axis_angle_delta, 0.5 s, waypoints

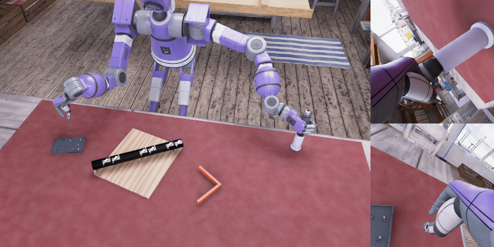R 577 -361 95, 0 0 -100, -25 -97 0, 9, tips 15 30 124, 15 64 125, 6 44 74, -10 40 66. L 452 797 132, -28 95 -14, -96 -26 12, 0, tips 35 -62 103, 20 -37 75, 5 -38 74, -10 -34 71. Base. Camera 1501 428 1082, -70 -15 -70, -21 98 -1

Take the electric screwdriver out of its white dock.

right position: 0.0 0.0 0.0; gripper: 0.9; thumb: 0.0 0.0 0.0; index: 0.0 -0.1 0.0; middle: 0.0 -0.1 0.0; ring: 0.0 0.0 0.0
left position: 0.1 -0.1 6.0; rotation: -0.63 -0.73 0.26 0.2; thumb: -0.1 -0.7 -0.4; index: 0.1 -0.8 -1.6; middle: 0.0 -0.5 -1.7; ring: -0.1 -0.8 -1.9
base: 0.0 0.0 0.0
